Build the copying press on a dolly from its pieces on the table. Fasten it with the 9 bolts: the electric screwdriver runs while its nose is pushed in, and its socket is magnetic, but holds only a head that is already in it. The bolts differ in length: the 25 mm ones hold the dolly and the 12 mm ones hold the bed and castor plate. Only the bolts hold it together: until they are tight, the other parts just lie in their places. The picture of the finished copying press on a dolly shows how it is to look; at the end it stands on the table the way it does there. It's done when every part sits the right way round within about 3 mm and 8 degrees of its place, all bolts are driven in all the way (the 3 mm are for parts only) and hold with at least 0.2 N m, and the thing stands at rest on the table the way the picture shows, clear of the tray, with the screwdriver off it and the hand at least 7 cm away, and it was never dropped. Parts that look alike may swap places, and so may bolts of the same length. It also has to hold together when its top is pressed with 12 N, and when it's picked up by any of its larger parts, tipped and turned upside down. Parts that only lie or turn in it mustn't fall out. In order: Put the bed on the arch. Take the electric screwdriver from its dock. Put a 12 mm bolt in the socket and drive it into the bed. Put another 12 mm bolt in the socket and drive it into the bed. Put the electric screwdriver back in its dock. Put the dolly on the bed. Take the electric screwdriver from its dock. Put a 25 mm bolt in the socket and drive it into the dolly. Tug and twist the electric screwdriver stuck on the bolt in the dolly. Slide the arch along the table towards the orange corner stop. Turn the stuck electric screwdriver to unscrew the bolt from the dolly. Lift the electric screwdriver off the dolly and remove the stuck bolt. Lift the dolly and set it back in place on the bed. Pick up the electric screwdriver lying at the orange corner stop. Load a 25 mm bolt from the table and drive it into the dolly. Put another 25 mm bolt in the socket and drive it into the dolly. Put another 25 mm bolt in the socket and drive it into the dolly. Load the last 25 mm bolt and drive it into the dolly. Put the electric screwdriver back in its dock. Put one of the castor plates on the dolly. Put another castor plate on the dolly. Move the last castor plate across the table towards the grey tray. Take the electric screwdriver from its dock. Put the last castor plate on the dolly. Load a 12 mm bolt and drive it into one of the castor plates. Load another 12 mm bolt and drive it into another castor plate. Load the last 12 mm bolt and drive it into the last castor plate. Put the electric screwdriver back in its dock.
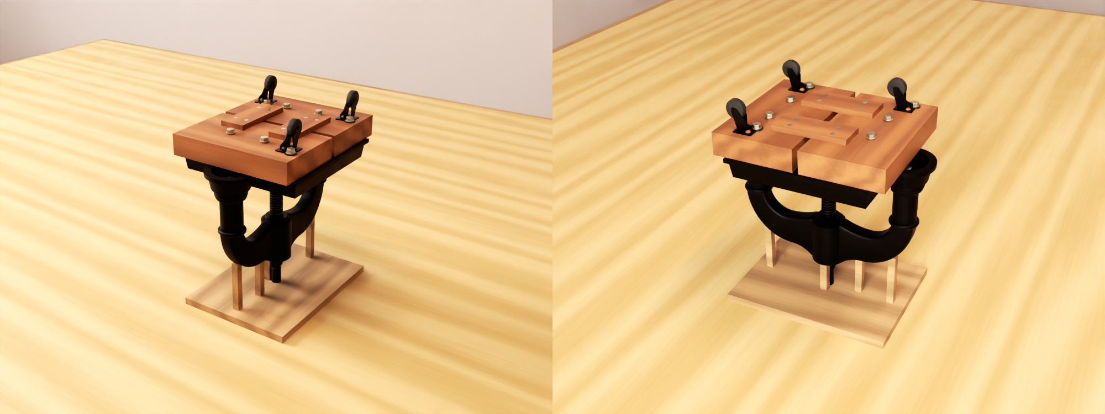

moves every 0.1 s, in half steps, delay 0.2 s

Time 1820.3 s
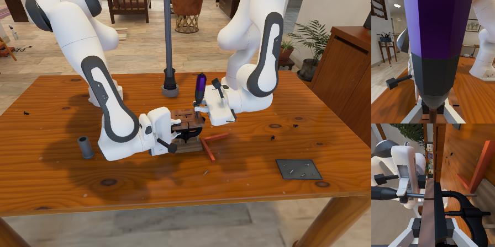C539 R497629411589500546500600500034e406533442 L510611418402503479478492597010e574505486

L504502504503468500500
L504502504503476500500
L504502504503486500500
L503502506
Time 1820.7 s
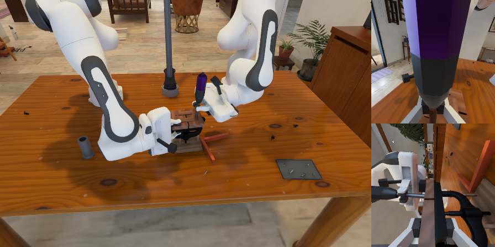C539 R497629411589500547500600500033e406533442 L510611417409503458458492590011e570503491

L501502507501498499500
hold
hold
hold
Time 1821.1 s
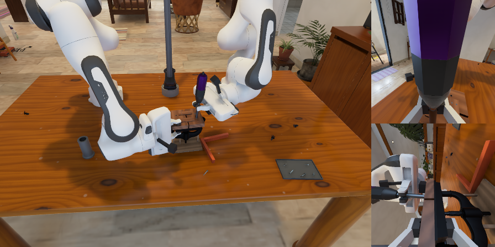C539 R497629411589500547500600500034e407532442 L511611417412503453453492588010e569502493

hold
hold
hold
hold
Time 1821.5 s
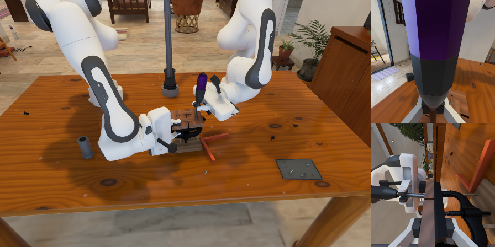C539 R497629411588500547500600500034e407533442 L511611417412503452452492587010e569502493

hold
hold
hold
hold
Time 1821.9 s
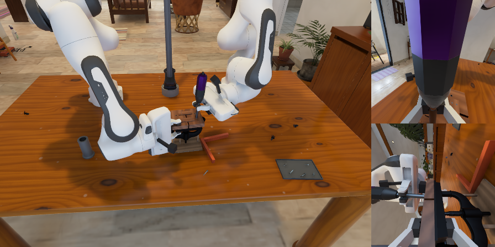C539 R497629411589500546500600500034e407532442 L511611417412503453453492588010e569502493

hold
hold
hold
hold
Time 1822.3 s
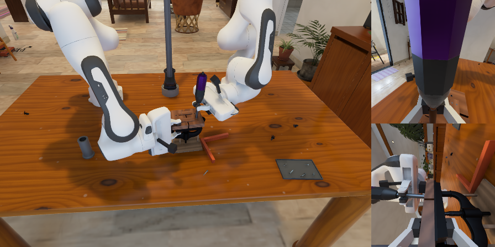C539 R497629411589500546500600500034e407533442 L511611417412503453453492588011e569502493

hold
hold
hold
hold
